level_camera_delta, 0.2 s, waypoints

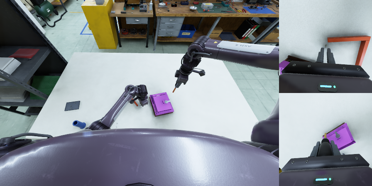R 269 539 383, 1 100 0, -27 1 -96, 34. L 16 728 314, 0 100 0, -48 0 88, 10. Base. Head 0 60. Camera 758, 0 87 50, 100 0 0

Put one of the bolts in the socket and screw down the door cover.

R500499500500500500466 L500505500500504500501 E500500
